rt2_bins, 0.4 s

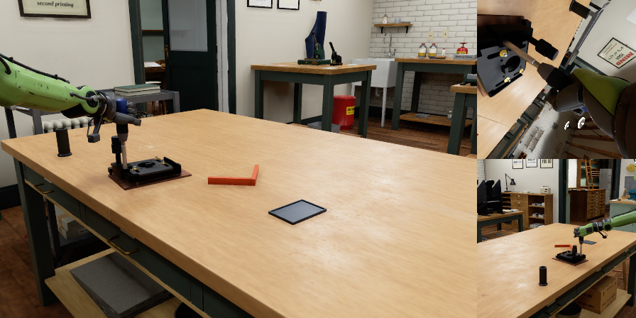R 452 -280 185, 79 -58 -17, 56 81 -18, 0, tips 36 61 104, 19 35 72, 5 34 72, -9 29 68. Base. Camera -475 -916 389, 89 34 -29, 36 -93 -1

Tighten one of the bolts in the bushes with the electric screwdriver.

0 128 128 129 128 128 128 255 128 128 128 128 128 128 128 128 128 128 128 128 128 128 128
